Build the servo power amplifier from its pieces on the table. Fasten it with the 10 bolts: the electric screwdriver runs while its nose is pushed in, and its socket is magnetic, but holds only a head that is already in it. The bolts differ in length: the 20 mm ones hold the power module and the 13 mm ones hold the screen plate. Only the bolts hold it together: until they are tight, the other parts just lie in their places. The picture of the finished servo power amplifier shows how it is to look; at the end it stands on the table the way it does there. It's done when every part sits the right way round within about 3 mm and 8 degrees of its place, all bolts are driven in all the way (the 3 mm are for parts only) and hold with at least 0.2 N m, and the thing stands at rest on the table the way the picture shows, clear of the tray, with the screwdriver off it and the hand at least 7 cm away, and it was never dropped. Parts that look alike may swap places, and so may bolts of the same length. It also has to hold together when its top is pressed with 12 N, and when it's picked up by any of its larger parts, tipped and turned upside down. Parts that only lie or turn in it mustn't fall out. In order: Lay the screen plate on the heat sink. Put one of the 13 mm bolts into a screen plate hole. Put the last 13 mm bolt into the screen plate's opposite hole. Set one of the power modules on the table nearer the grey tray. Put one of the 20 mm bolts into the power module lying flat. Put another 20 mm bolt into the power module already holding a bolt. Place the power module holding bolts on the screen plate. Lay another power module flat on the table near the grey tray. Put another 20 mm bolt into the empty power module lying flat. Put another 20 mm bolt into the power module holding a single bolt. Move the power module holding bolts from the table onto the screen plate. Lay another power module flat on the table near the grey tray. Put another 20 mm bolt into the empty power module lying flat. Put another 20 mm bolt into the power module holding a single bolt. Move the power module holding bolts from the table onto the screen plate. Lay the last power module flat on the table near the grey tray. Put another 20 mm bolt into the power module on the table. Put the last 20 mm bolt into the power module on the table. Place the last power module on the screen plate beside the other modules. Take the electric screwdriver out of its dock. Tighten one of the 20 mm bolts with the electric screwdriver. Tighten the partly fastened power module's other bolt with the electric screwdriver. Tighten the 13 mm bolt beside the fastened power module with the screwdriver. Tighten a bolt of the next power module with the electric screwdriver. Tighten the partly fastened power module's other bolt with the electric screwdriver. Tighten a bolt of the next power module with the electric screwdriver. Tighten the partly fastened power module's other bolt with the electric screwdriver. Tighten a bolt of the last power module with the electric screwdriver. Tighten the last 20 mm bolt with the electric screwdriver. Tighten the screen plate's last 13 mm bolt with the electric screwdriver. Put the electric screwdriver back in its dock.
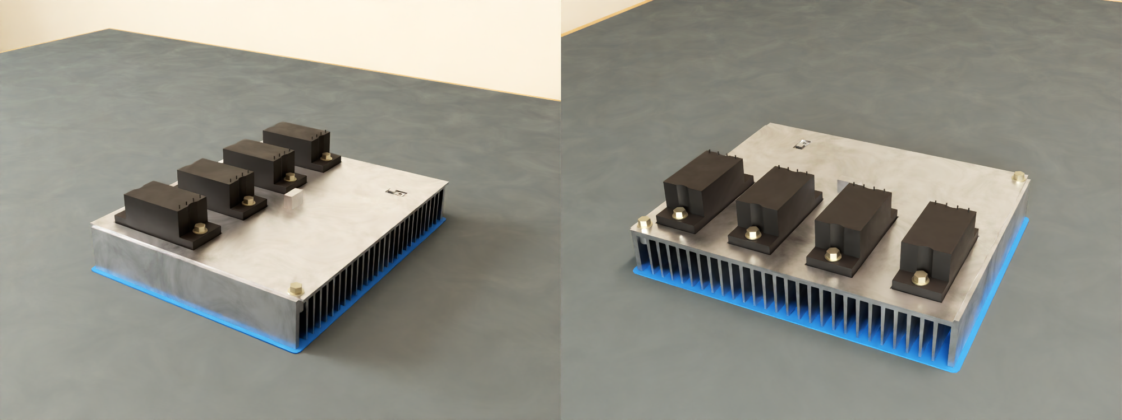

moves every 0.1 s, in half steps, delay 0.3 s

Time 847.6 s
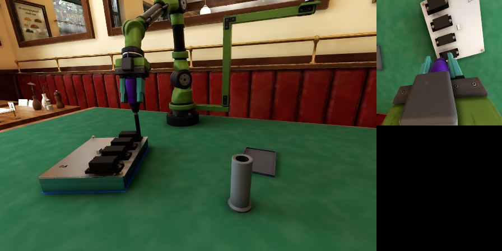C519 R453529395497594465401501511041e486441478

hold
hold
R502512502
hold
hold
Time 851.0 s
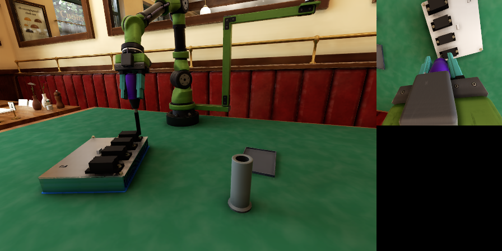C519 R453525396497594466401501512041e488441479

R440498499
R440502499
R452506500500500502500
R470512502
R486516501
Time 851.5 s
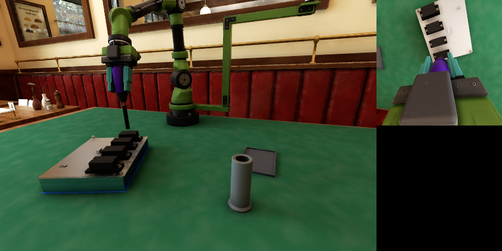C519 R443521395497594466401501511041e484442477

R498518500
R504514500
R504506500
R502502500
hold
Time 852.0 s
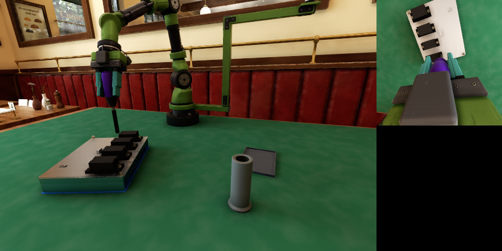C519 R435524395496594466401500511041e478442475

hold
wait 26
R500500502
R500502502
R500504502
R500504500
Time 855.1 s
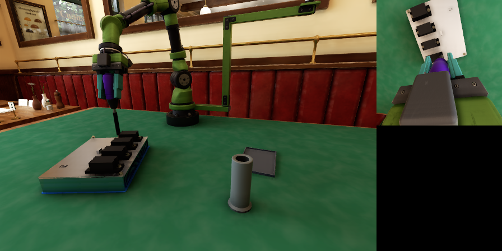C519 R436526395496594466401500511041e478442475

R500504500
R502506500
R502508500
R500508500
R500508500
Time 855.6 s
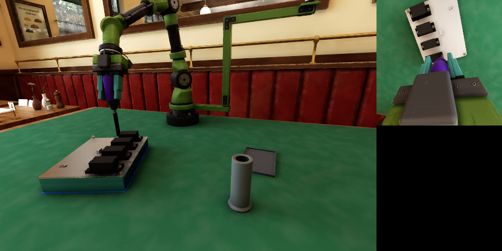C519 R436527395496594466401500511041e478442475

R500508500
R500504500
hold
R500504500
hold
